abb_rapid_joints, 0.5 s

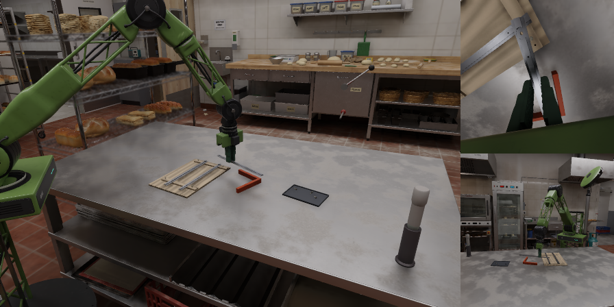R joints -1 48 99 1 32 70, 894 19 61, 1 1 -100, 94 35 1, 14. Torso joints 621. Base. Camera 498 -1139 601, 30 88 -38, 94 -33 -3
MoveAbsJ [-1.3,48.3,99.3,0.6,31.8,70.2], vmax, fine, tool0;
g_MoveTo 14.0;
Set_torso [621.5];
Set_base [0.0,0.0,0.0];

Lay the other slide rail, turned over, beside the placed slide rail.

MoveAbsJ [-2.8,46.4,104.1,0.8,29.2,109.7], vmax, fine, tool0;
g_MoveTo 7.3;
